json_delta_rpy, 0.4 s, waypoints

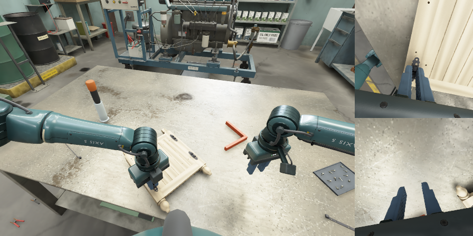R 404 -255 107, 0 0 -100, -26 97 0, 30. L 377 81 59, -1 0 -100, 64 -77 0, 9. Base. Head 0 41. Camera 114 0 578, 75 0 -66, 0 -100 0

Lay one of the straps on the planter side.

{"right": {"position": {"x": 0.2, "y": 0.1, "z": 0.1}}, "left": {"position": {"x": 5.4, "y": 7.9, "z": -12.5}, "rotation": {"roll": -0.1, "pitch": 0.0, "yaw": -0.1}, "grip": 0.06}, "base": {"forward": 0.0, "left": 0.2, "turn_left": 0.0}}
